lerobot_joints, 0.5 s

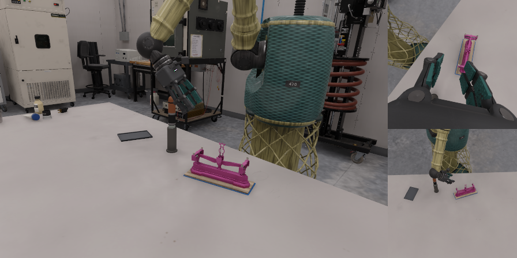R joints 145 2 -35 119 -129 70 39, 557 -366 238, -4 61 -79, 94 -25 -23, 49. Torso joints 606. Camera 1378 -160 429, -92 -22 -32, -24 97 3
{"j1.pos": 144.6, "j2.pos": 2.2, "j3.pos": -35.1, "j4.pos": 118.9, "j5.pos": -129.4, "j6.pos": 69.7, "j7.pos": 38.6, "grip.pos": 43, "t1.pos": 605.6}

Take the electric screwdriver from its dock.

{"j1.pos": 147.4, "j2.pos": -12.4, "j3.pos": -47.2, "j4.pos": 129.1, "j5.pos": -132.2, "j6.pos": 56.0, "j7.pos": 42.8, "grip.pos": 45, "t1.pos": 604.3}
